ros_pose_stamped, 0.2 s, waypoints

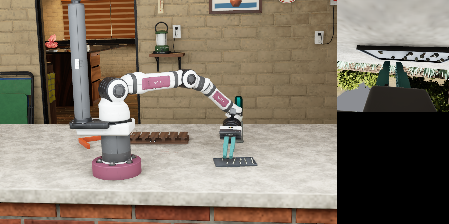R 134 -386 29, -86 11 -50, -13 -99 -1, 10. Camera -1460 -347 487, 98 11 -18, 11 -99 -2
pose: {position: {x: 0.1338, y: -0.3857, z: 0.0288}, orientation: {x: -0.865, y: 0.054, z: 0.498, w: 0.034}}
gripper: {position: 0.0101}

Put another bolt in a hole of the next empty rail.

pose: {position: {x: 0.1289, y: -0.3841, z: 0.0229}, orientation: {x: -0.865, y: 0.049, z: 0.498, w: 0.031}}
